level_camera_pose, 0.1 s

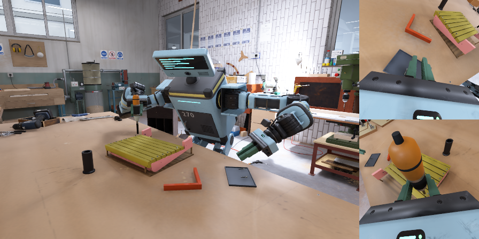R -227 201 1059, 11 56 -82, -99 0 -14, 35. L 234 305 730, -83 56 -4, -16 -18 97, 13. Base. Camera 1153, 0 22 98, 100 0 0
R443550515511556418401500486035 L559576432417556496484482597013 B500500500

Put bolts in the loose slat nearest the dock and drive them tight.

R443550515511556418401500486000 L562582430415552500495493600013
